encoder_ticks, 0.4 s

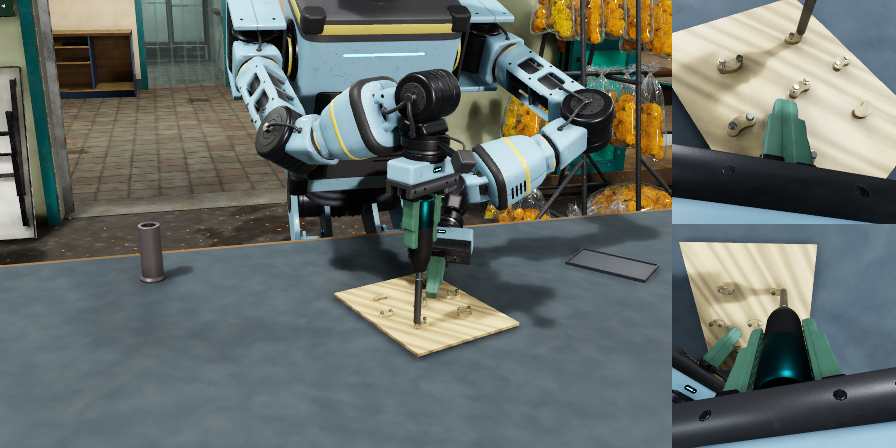R joints 90 0 -36 61 35 -115 4, 617 -85 159, -1 -1 -100, 50 -86 0, 35. L joints 97 21 -112 105 0 -56 -85, 519 -21 22, 72 -41 -56, -50 -87 0, 0. Torso joints 412. Base. Camera 1534 -445 513, -92 23 -32, 24 97 0
3072,2043,1644,2738,2446,735,2095,35,3147,2288,768,3247,2049,1406,1082,0,412,0,0,2048

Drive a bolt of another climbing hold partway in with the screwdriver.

3113,2053,1600,2721,2509,742,2121,25,3145,2286,765,3241,2058,1410,1081,0,412,0,0,2048
